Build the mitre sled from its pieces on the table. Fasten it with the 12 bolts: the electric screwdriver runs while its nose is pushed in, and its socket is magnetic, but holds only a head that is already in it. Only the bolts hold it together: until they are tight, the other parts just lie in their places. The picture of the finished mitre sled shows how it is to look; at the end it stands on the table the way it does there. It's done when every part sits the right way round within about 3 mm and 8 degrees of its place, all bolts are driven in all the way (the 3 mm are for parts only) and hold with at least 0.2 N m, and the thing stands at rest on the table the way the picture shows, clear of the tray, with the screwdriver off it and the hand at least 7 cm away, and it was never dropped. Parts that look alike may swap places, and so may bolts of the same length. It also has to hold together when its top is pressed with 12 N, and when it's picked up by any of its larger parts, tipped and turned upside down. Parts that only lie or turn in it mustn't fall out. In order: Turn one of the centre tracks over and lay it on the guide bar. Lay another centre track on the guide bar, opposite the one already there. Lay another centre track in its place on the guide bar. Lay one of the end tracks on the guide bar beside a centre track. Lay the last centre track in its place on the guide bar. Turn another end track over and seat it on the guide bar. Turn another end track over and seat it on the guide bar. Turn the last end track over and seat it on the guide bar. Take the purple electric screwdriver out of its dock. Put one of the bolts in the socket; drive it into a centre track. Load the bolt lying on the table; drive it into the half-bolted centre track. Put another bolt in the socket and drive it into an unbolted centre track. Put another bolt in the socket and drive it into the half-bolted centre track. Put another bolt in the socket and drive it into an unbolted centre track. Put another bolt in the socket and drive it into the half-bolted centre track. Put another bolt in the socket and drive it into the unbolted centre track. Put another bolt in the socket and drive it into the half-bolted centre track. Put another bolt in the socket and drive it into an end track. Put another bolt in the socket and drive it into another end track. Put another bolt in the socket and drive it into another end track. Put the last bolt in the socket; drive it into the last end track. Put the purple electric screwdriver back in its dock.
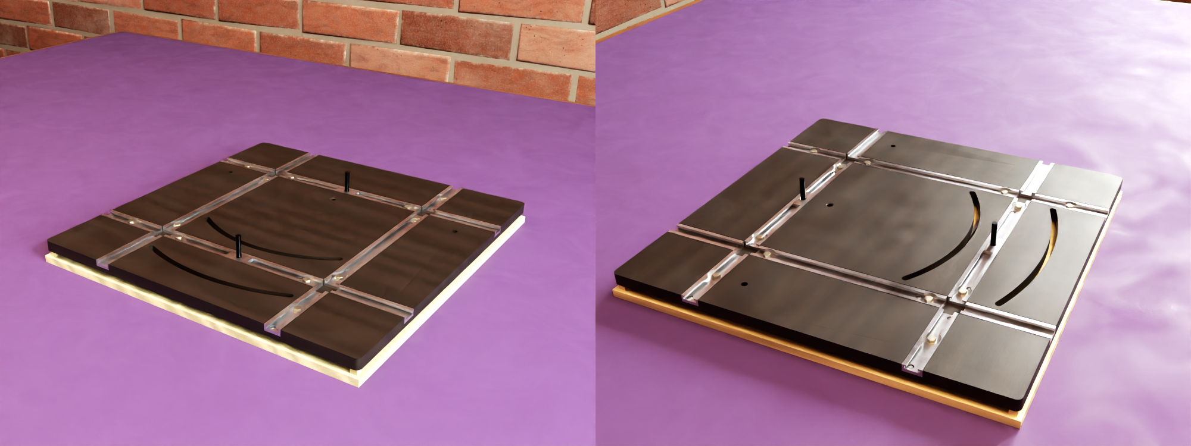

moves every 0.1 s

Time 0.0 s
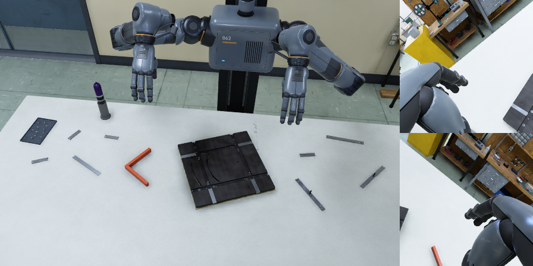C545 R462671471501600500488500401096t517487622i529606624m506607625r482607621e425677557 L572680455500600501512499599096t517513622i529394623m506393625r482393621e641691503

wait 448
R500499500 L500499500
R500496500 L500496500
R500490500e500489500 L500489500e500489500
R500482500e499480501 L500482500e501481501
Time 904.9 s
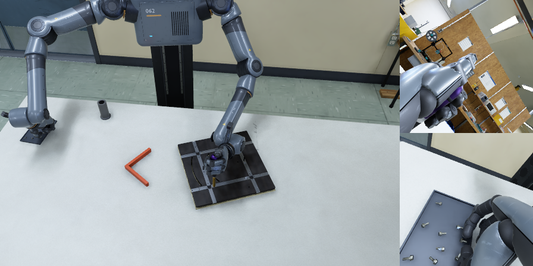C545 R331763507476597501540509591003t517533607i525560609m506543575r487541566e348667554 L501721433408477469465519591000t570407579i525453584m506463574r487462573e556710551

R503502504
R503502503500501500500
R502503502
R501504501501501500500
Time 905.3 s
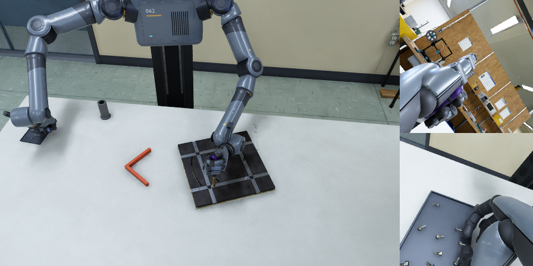C545 R332764509476597502541509591003t517533607i525560609m506543575r487541566e347667555 L501721433408477469465519591000t570407579i525453584m506463574r487462573e556710551

R501505500
R500505499500500500500
R500505499
R500505500
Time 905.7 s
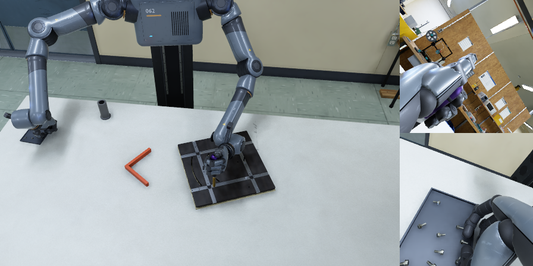C545 R332767509476597502541508591003t517533607i525560609m506543575r487541566e348669554 L501721433408477469465519591000t570407579i525453584m506463574r487462573e556710551

R501504499
R501500499
hold
hold
R500500500
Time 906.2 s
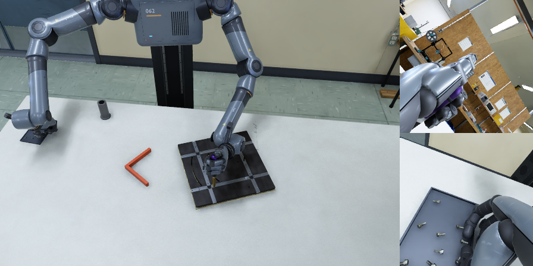C545 R332767509476597502541508591002t517533607i525560609m506543575r487541566e348669554 L501721433408477469465519591000t570407579i525453584m506463574r487462573e556710551

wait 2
Rt500502500i500499500
Rt500505500i499495500
L502508500
Rt500504500i499495500
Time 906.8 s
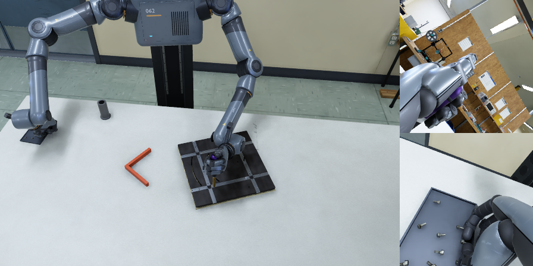C545 R332767509476597502541508591000t517537607i525555609m506543575r487541566e348669554 L501721433408477469465519591000t570407579i525453584m506463574r487462573e556710550

Rt500503500i499495500
Rt500503500
Rt501503500i500497500
Rt500504500
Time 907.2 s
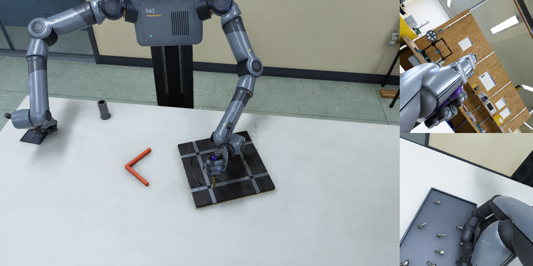C545 R332767509476597502541508591000t517539608i524552609m506543575r487541566e348669554 L501721433408477469465519591000t570407579i525453584m506463574r487462573e556710550

Rt501501499i500498498
Rt501502498i500496497m500500498r500500498
Rm500500497r500500497
Rt501503499i500495498
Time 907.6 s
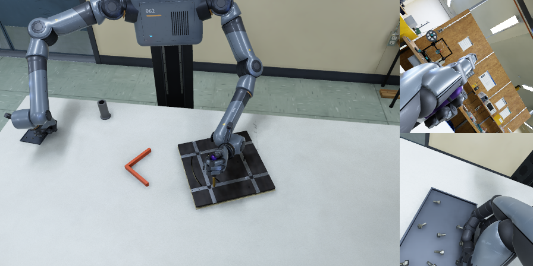C545 R332767509476597502541508591000t517539607i524551609m506543572r487541564e348669554 L501721433408477469465519591000t570407579i525453584m506463574r487462573e556710550

Rm500500497r500500497
Rm500500497r500500497
Rm500500497
hold
Rr500501499
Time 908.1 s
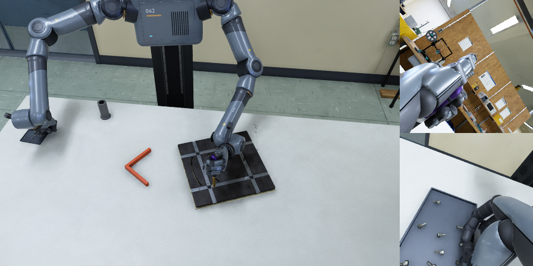C545 R332767509476597502541508591000t517539607i524550609m506544569r487541560e348669554 L501721433408477469465519591000t570407579i525453584m506463574r487462573e556710550

Rm500501499
hold
R500499499
R500497499 L502507500
R501494499 L502506500
R502491500500501500500 L502504501
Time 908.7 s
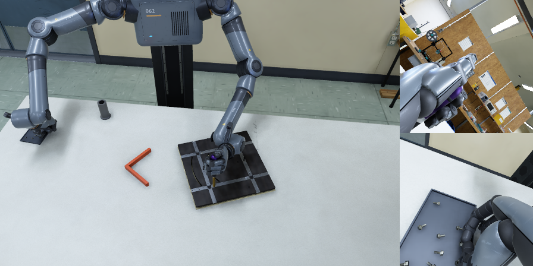C545 R332765509476597502541508591000t517539607i524550609m506544568r487542560e348668554 L501721433408477469465519592000t570407579i525453584m506463574r487462573e556710550

R506489499500505502500 L502502501
R512489497500509504500 L502500501
R519490494499514506500 L502496501
R527492493499519508500 L502490501
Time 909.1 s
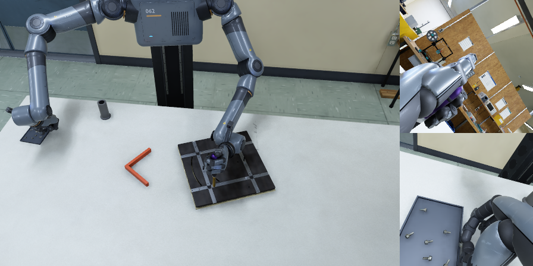C545 R337761507471596505552512584000t517539608i524550609m506544568r487542560e347665555 L502720433408477469464518592000t570407579i525453584m506463574r487462573e557710551

R531494492500523509500 L500484502
R534494491501525510500 L497480504
R536495492503527510500 L494480507501501499500
R537496491504528511500 L491479508501502500500
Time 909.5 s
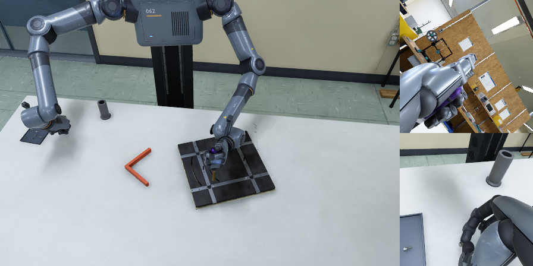C545 R351758504461590520577520560000t517539608i524550609m506544568r487542560e348667552 L501712434408477469465517592000t570406579i525453584m506464573r487462573e560711554

R537497490505527510500 L487480510500502500500
R536497489506527509500 L484482514499503500500
R534496489506528509500 L480484518499504500500
R533496490507527509500e509505485 L478487519499504500500
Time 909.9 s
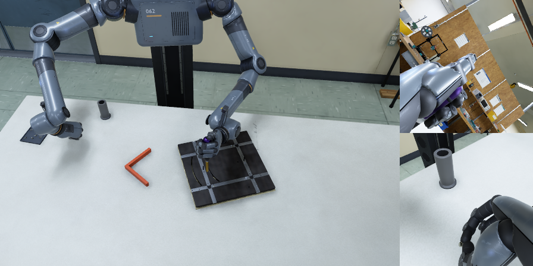C545 R367756500462581544592529526000t517539608i524550609m506544568r487542560e352671547 L494705440407476473469517593000t570406579i525453584m506464573r487462573e561712559

R533496490509527508500 L476489521499504500500
R533497490509528506500 L475492522499505500500
R533497490509528505500 L474491522499505500500
R533498490510527504500 L475490522499505499500
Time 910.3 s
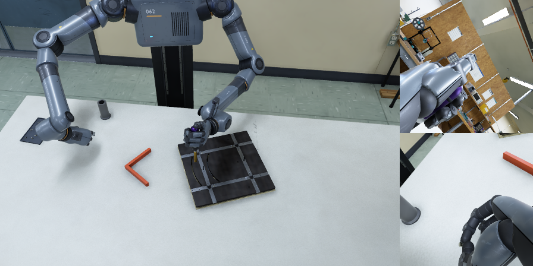C545 R383754496478570568592538492000t517539608i524550609m506544568r487542560e356674541 L483701450405475479475518595000t570406579i525453584m506464573r487462573e559716563

R534497489512526503500 L475490522499505499500
R535497489513525502500 L475491522500505500500
R538497489513524502500 L475491521500505500500
R541496489514523501500 L475491521499505500500
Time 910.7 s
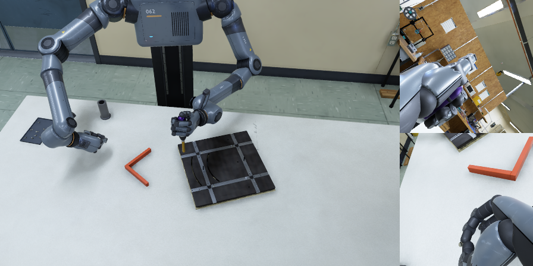C545 R400752491505554584582546466000t517539608i524550609m506544568r487542560e361678536 L472697460404475487482519596000t570406579i525453584m506464573r487462573e557718567

R544495488515522499500e513508489 L475491521499505500500
R546496487515521497500 L475491522499505500500
R547496487515521496500 L475492522499505500500
R547497489515521495500 L476494521499504500500
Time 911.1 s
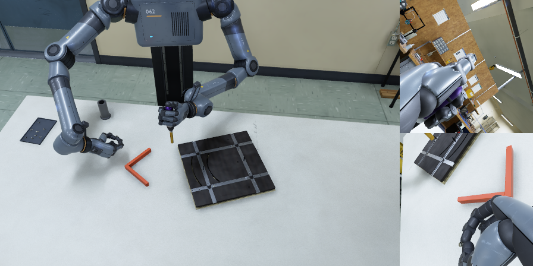C545 R421749485535533588571553453000t517539608i524550609m506544568r487542560e367683532 L460693470404474494488520597000t570406579i525453584m506464573r487462573e554720569

R547497490514521493500 L477496521499503500500
R546497491514521492500e508511501 L479497520500503500500
R545497491513520492500 L481499518500503500500
R544498492511519492500 L484502515
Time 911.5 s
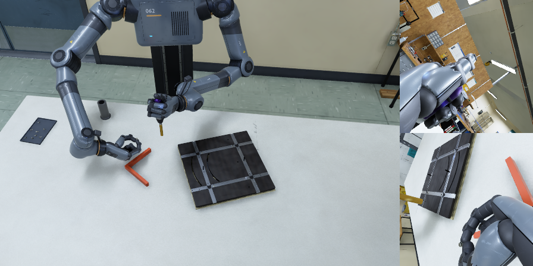C545 R442747480563509577561556444000t517539608i524550609m506544568r487542560e372688532 L451692478404473498493520598000t570406579i525453584m506464573r487462573e549723572

R540497496509516492500 L488505511
R533496501506513493500 L492505508499501499500
R526496505504509495500 L495505505
R518497507502505498500 L497504503
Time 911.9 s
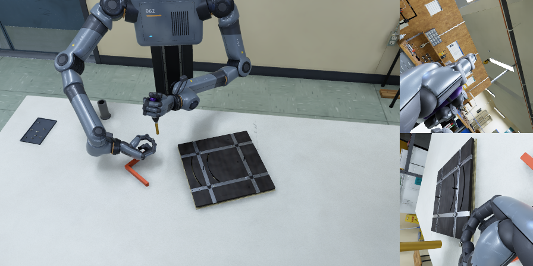C545 R458745479576494564556557439000t517540608i524550609m506544568r487542560e372694535 L447694482403474499494521598000t570406579i525453584m506464573r487462573e547724574

R511498507e496498502 L498503502
R505499506 L499502501
R503499503
L500501500
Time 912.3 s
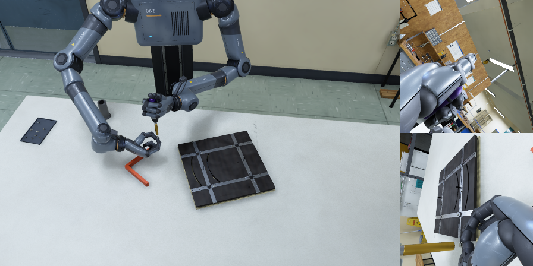C545 R461744481578493563555557439000t517540608i524550609m506544568r487542560e371693536 L446695483404474499494521598000t570406579i525453584m506464573r487462573e547724574

hold
hold
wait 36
L500500500
L500501500
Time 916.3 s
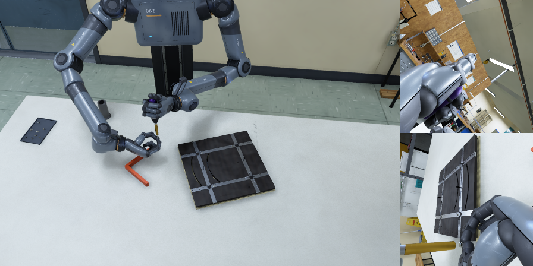C545 R461744481578493563555557439000t517540608i524550609m506544568r487542560e371693536 L446696482403474499494521598000t570406579i525453584m506464573r487462573e547724574

L500502501
L500503501
L501503501
L501502500
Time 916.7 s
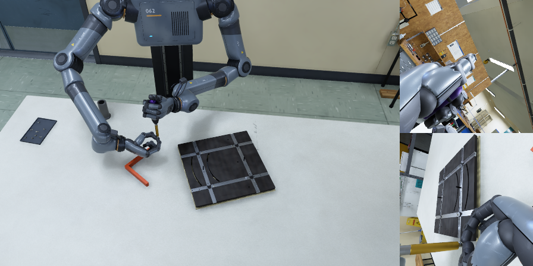C545 R461744481578493563555557439000t517540608i524550609m506544568r487542560e371693536 L447697483403474499494521598000t570406579i525453584m506464573r487462573e548724574

L500501500
hold
hold
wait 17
L501501501
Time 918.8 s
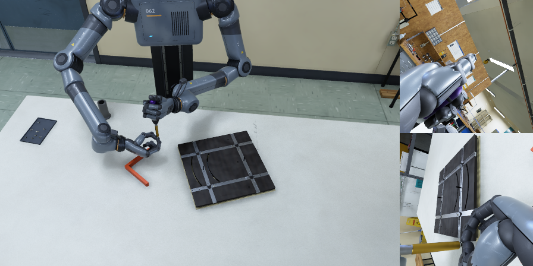C545 R461744481578493563555557439000t517540608i524550609m506544568r487542560e371693536 L447698483403474499494521598000t570406579i525453584m506464573r487462573e548724574

hold
L501501500
hold
L500500501
hold
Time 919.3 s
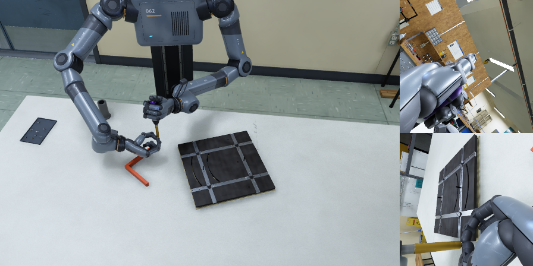C545 R462744481578493563555557439000t517540608i524550609m506544568r487542560e371693536 L447698483404474500494521598000t570406579i525453584m506464573r487462573e548724574

L500500501
L499501501
R500499500 L498501500
Rt501503498 L499500499
L500499498
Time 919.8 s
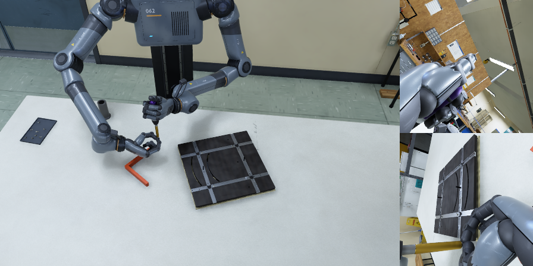C545 R461744481578493563555557439000t517540607i524550609m506544568r487542560e371693536 L446699483403474500494522597000t570406579i525453584m506464573r487462573e548724574

L501500499
L502500500
L503500501
L502499502
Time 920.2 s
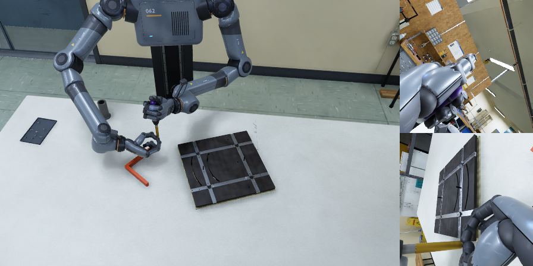C545 R462744481578493563555557439000t516540607i524550609m506544568r487542560e371693536 L447698482404474499494521598000t570406579i525453584m506464573r487462573e548724574

L500499502
L499500501
L498500501
L499500500
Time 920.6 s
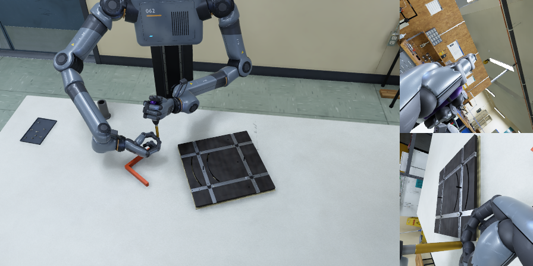C545 R462744481578493563555557439000t516540607i524550609m506544568r487542560e371693536 L447698483403474500494521597000t570406579i525453584m506464573r487462573e548724574

hold
hold
L501499500
hold
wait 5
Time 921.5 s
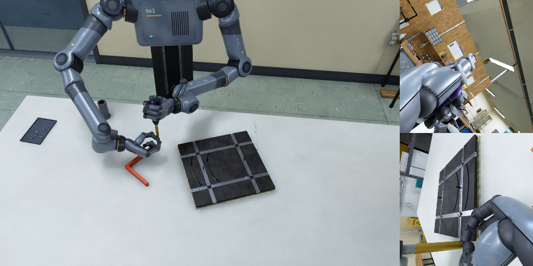C545 R462744481578493563555557439000t516540607i524550609m506544568r487542560e371693536 L447698483404474500494521598000t570406579i525453584m506464573r487462573e548724574

Le504499498
Rt502503498
hold
hold
hold
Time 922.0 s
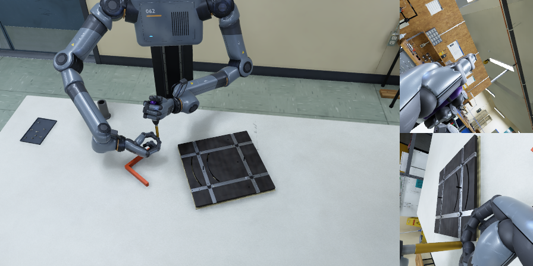C545 R462744481578493563555557439000t516540607i524550609m506544568r487542560e371693536 L447698483404474500494521598000t570406579i525453584m506464573r487462573e549723574

L500500500500499499500
hold
hold
hold
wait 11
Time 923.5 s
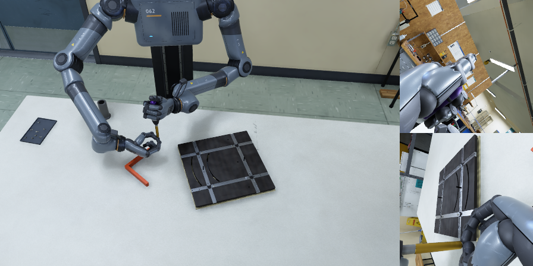C545 R462744481578493563555557439000t516540607i524550609m506544568r487542560e371693536 L447698482403474499493521597000t570406579i525453584m506464573r487462573e548724574

R500500501500503500500
R499500501500507500500t503503499
R498499502500510500500
R499499502500513500500e485504520
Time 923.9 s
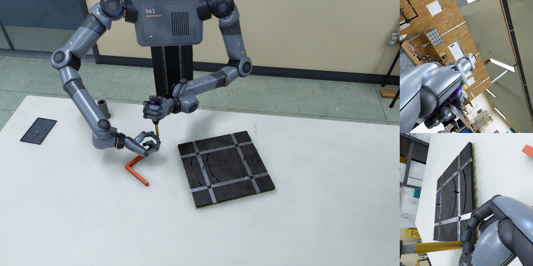C545 R461744481584493553547557433000t517540607i524550609m506544568r487542560e368693539 L447698482403474499493521597000t570406579i525453584m506464573r487462573e548724574

R499499502500515500500
R499499502500516499500
R499499501500517499500
R499499501500517500500
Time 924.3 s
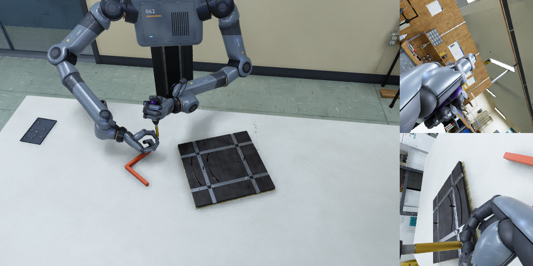C545 R461744481595493531529557423000t517540608i524550609m506544568r487542560e361694548 L447698482403474499493521597000t570406579i525453584m506464573r487462573e548724574

R499499502500517500500
R500500503500517500500e491501519
R500499503500517500500
R499499502500517500500
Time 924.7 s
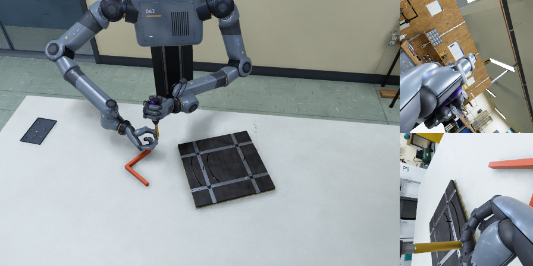C545 R461744481600493506509557418000t517540608i524550609m506544568r487542560e357693555 L447698483403474499493521597000t570406579i525453584m506464573r487462573e548724574

R499500501500516500500
R500500502500516500500 L500500500
R500499502500517500500 L500499500
R501499502500517499500
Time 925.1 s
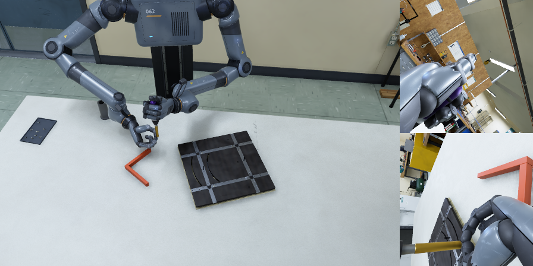C545 R461744480597493478485557419000t517540608i524550609m506544568r487542560e355691557 L447698482403474499493521597000t570406579i525453584m506464573r487462573e548724574

R501500502500517500500
R500500502500517500500
R500500502500516500500
R500500502500515500500
